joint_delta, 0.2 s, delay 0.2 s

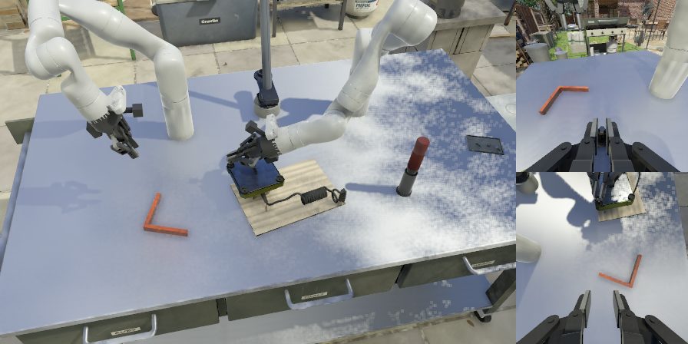R joints -88 45 -87 104 25 76 85, 360 -457 241, -1 35 -94, 100 0 -1, 31. L joints 15 52 -29 109 -88 36 158, 350 -175 136, -22 -86 -46, -96 26 -3, 11. Camera 1248 -285 1064, -66 13 -74, 20 98 0

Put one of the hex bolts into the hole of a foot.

L500505500500496499508495
